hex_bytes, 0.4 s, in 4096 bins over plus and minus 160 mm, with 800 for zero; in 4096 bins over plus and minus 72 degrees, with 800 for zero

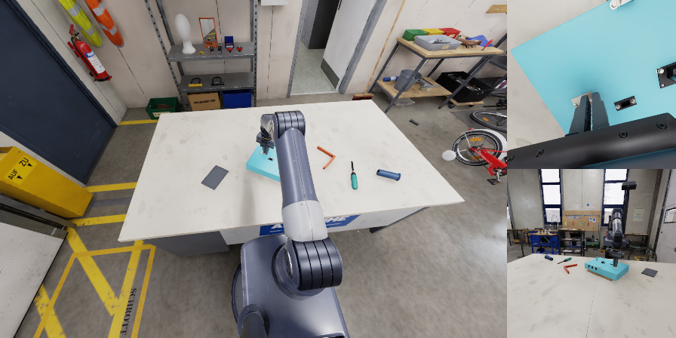R 73 761 680, 0 100 -1, 85 0 -52, 6. Base. Head -6 54. Camera 842, 0 81 59, 100 0 0

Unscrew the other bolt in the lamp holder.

800800800800800800FFF800800800800800
